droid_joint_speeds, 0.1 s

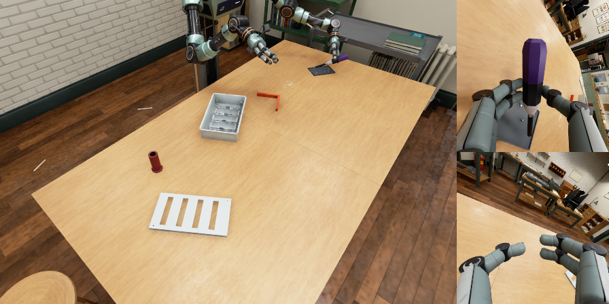R joints 30 29 106 16 -67 74, 701 -399 364, 92 -14 -36, 6 -87 49, 20, tips 0 -19 129, 12 18 131, -12 18 131. L joints 45 26 30 79 -72 59, 697 345 84, 52 -68 -51, -11 -65 75, 24, tips 0 20 146, 12 -21 146, -12 -21 146. Torso joints 689. Base. Camera 1209 -1270 877, -46 52 -72, 76 65 -1

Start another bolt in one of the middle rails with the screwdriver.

[0.00, 0.00, 0.00, 0.00, 0.00, 0.00, 0.85, 0.000, 0.000, 0.000, 0.000, 0.000, 0.000, 0.000, 0.000, 0.000, 0.10, 0.02, -0.06, 0.01, -0.11, 0.02, 0.92, 0.000, 0.000, 0.000, 0.000, 0.000, 0.000, 0.000, 0.000, 0.000, 0.000, 0.000, 0.000, 0.00]
